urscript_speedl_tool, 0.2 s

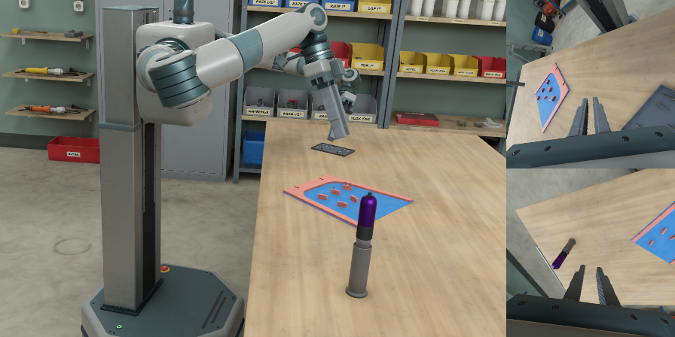R 220 320 1213, 36 90 -22, 40 6 91, 27. L 325 542 1977, -29 73 -61, -23 57 79, 12. Base. Camera 632, 2 33 94, 100 -6 0

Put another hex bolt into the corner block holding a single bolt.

speedl(in_tool([0.000, 0.000, 0.000, 0.00, 0.00, 0.00]), a=5) # right
rq_move(201) # right
speedl(in_tool([-0.037, 0.168, -0.141, -0.03, 0.11, -1.22]), a=5) # left
rq_move(231) # left
set_base([0.000, 0.000, 0.00])
